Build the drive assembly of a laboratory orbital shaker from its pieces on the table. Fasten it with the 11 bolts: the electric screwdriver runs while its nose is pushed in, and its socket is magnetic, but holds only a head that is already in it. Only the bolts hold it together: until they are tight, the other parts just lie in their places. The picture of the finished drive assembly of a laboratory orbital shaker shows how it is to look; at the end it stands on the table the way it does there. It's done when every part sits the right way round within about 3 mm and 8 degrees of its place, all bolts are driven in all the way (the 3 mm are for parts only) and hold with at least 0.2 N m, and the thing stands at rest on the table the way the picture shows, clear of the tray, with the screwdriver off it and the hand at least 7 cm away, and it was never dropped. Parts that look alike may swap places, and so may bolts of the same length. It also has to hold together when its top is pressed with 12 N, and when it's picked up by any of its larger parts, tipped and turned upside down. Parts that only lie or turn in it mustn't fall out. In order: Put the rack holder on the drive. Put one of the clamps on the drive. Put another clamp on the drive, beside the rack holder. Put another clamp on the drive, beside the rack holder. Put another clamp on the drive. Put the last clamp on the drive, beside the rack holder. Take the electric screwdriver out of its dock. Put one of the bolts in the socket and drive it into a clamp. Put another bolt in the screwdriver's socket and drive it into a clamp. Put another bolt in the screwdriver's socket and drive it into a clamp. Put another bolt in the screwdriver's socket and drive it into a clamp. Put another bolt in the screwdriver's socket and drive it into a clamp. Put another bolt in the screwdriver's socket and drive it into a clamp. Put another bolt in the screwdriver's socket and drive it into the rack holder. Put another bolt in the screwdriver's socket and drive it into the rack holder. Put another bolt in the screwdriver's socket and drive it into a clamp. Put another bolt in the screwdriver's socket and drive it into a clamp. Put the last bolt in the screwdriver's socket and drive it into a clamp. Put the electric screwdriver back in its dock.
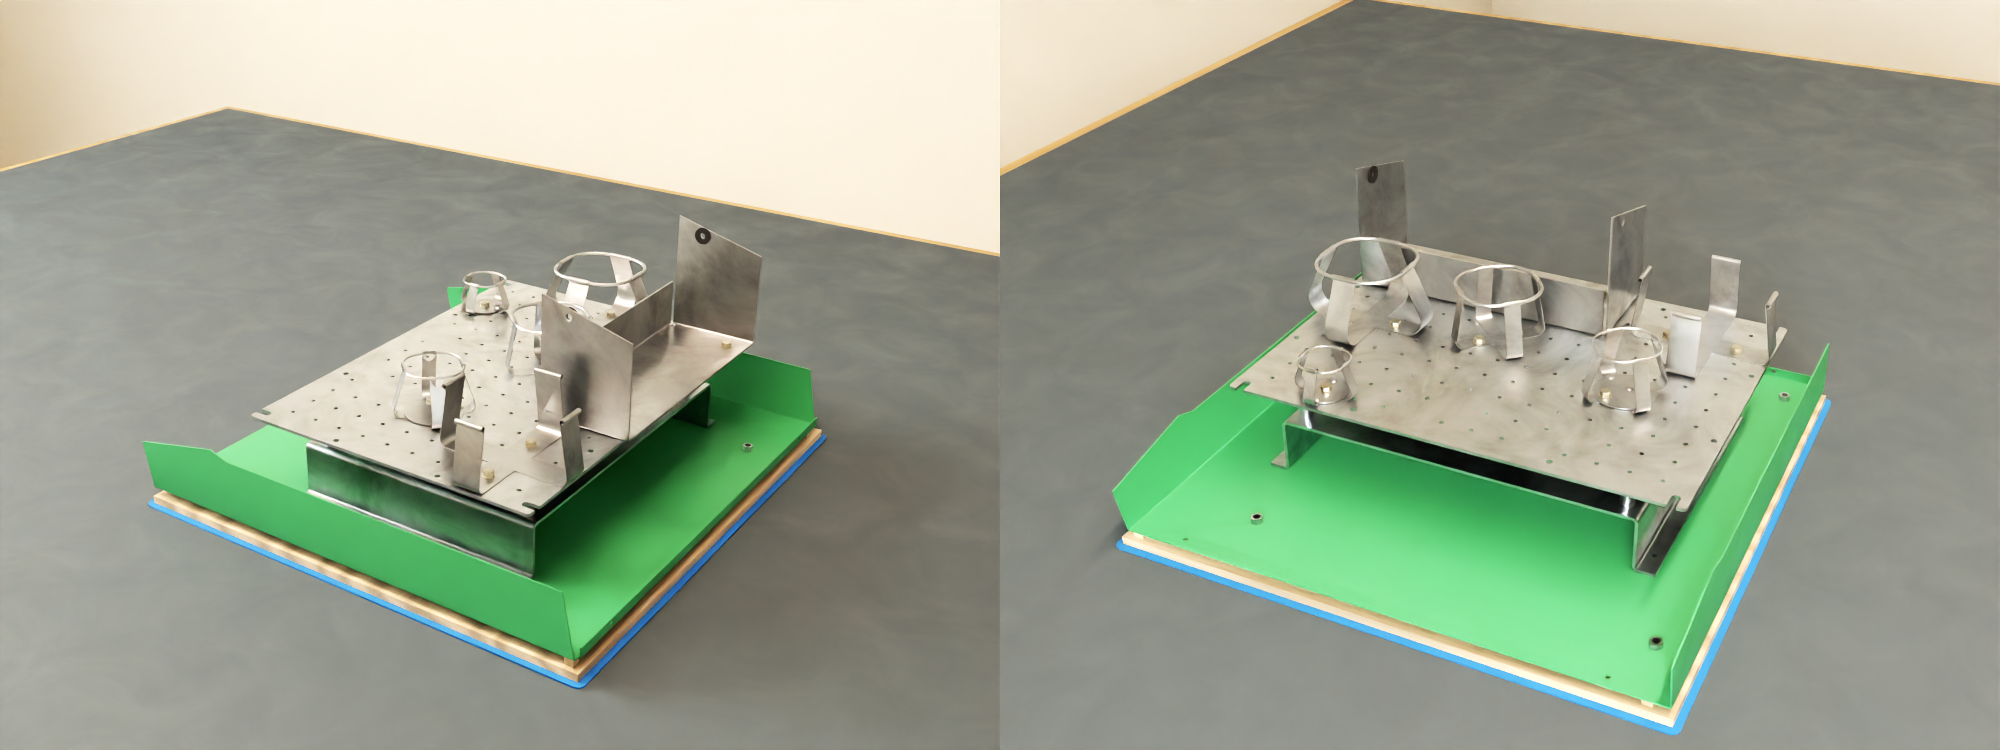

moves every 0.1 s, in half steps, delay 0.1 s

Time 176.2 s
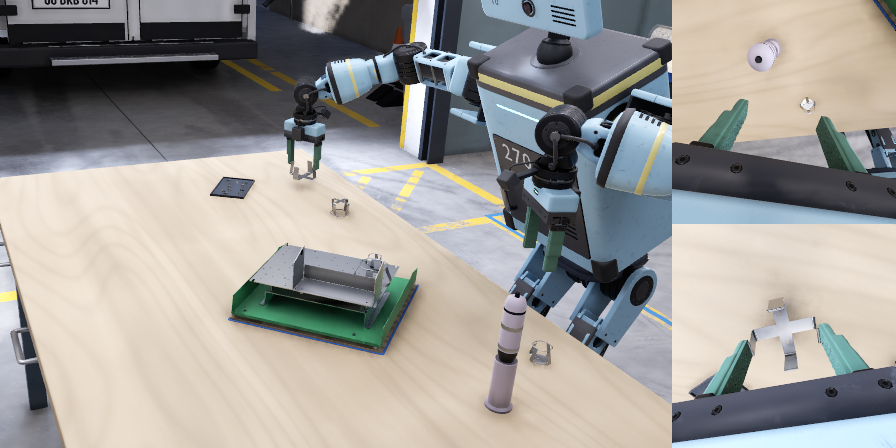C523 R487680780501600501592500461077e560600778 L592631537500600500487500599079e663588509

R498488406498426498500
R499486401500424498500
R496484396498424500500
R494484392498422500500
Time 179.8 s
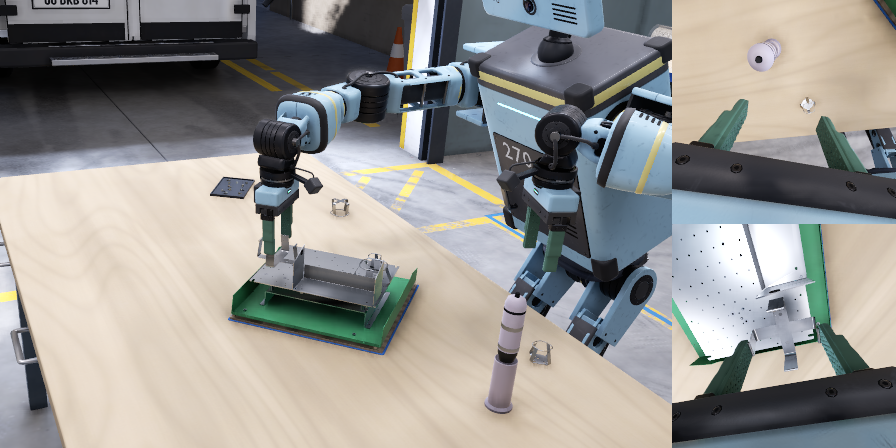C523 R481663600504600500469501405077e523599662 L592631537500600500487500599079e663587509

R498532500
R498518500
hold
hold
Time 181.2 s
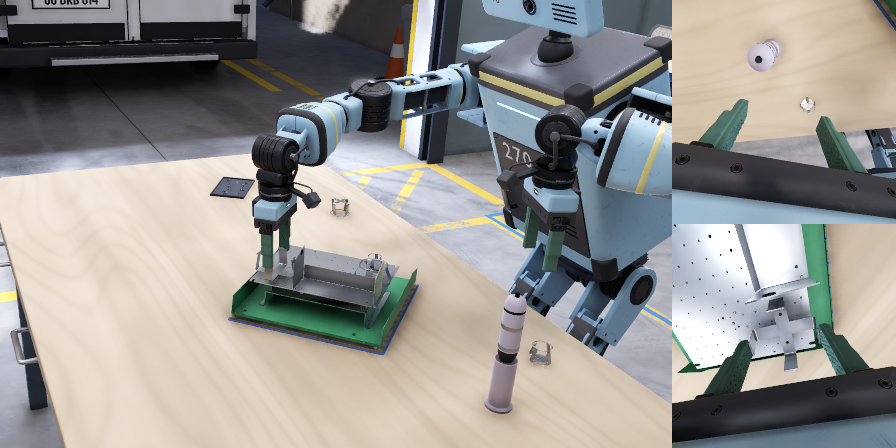C523 R480668599503600499469500405077e524602661 L592631537500600500487500599079e663587509

R498506502
R500506502
hold
R500504500
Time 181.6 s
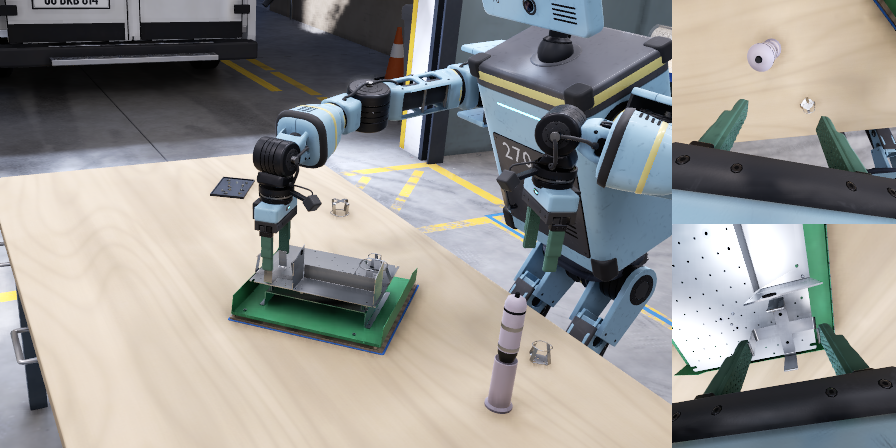C523 R480669600503600499469500405077e524603662 L592631537500600500487500599079e663587509

R500504500
hold
hold
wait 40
R500502500500500500514
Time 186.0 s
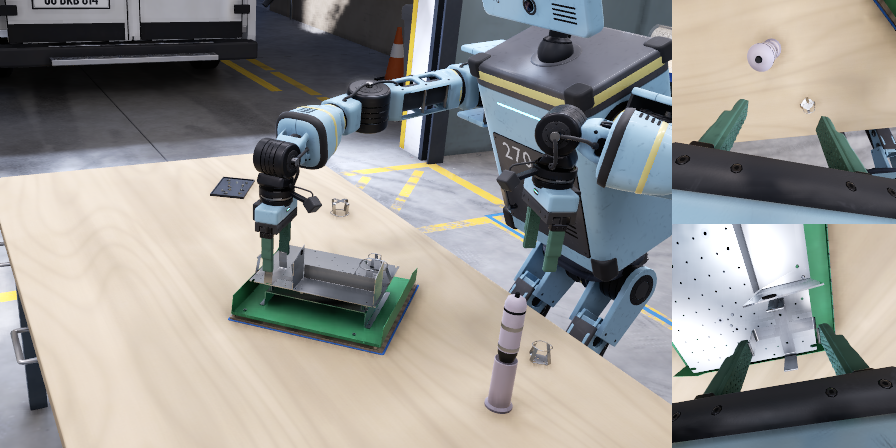C523 R480670600503600499469500405077e524603662 L592631537500600500487500599079e663587509

R500502500500500500507
hold
hold
hold
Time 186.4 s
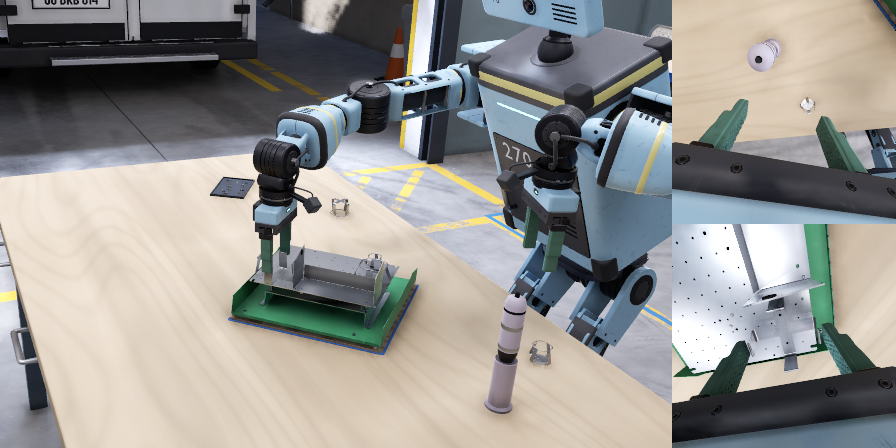C523 R480670600503600499469500405084e524603662 L592631537500600500487500599079e663587509

hold
R500496500
R500490500
R498482500
R496474501
R496468499
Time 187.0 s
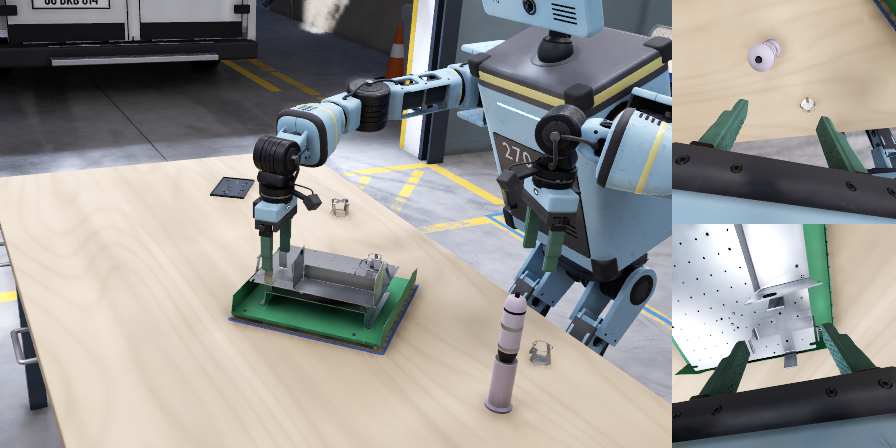C523 R480667600502600499469500405084e523601662 L592631537500600500487500599079e663587509

R498462498
R500466498
R500476500
R502486500
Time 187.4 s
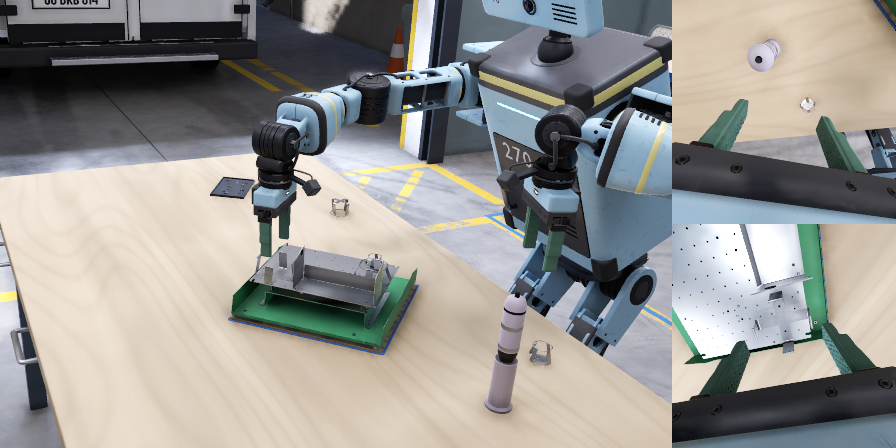C523 R480660600502600499469500405084e523597663 L592631537500600500487500599079e663587509

hold
hold
hold
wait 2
B500498500
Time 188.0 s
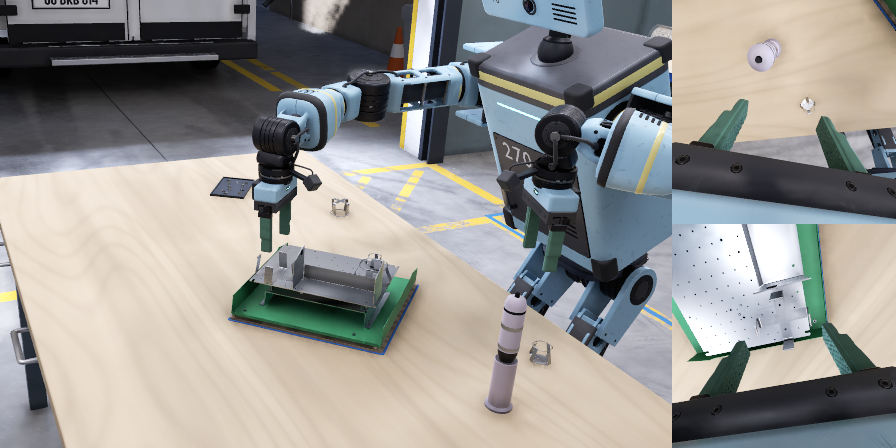C523 R480659600503600499469500405084e523597663 L592631537500600500487500599079e663587509

B500494500
B500488500
B500483500
B499478500
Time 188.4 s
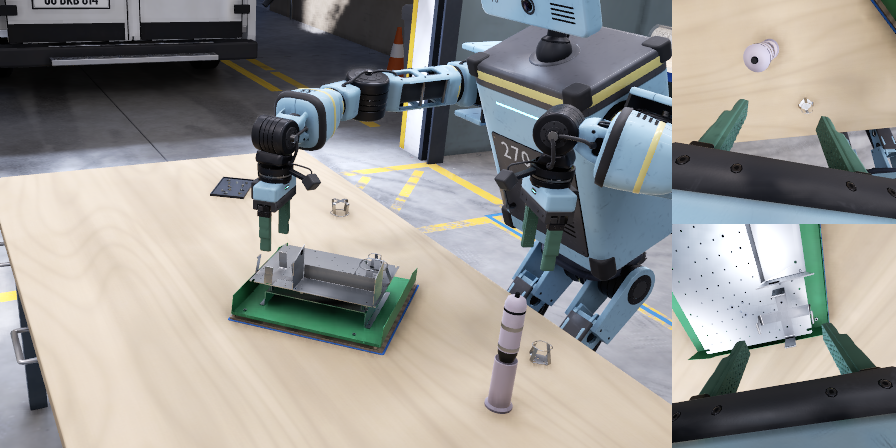C523 R478659602502600499469500405084e521597667 L591631539500600500487500599079e661587513

B499473500
B499470500
B500467500
B500465500
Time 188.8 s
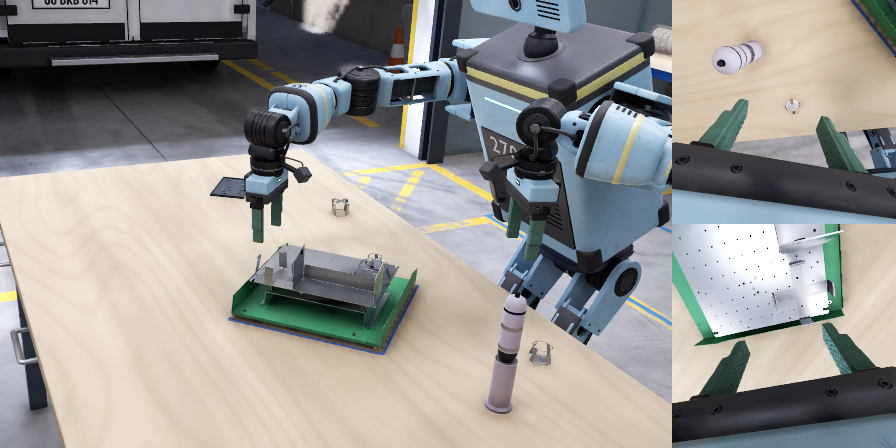C523 R473659613502600499469500405084e515597678 L585631551500600500487500599079e655587524

B500464500
B499464500
B499465500
B499466500
